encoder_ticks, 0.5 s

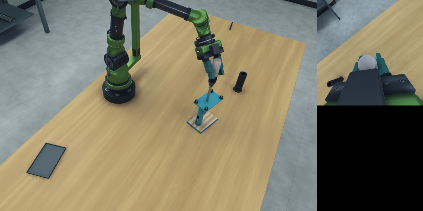R joints 13 3 31 102 -54 60 50, 461 34 1069, 57 -30 -76, -50 -87 -3, 37. Camera 613 -773 1724, -30 61 -74, 87 48 4
2200,2083,2402,3205,1434,2729,2612,37

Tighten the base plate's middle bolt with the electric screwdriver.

2200,2085,2402,3208,1433,2728,2616,27
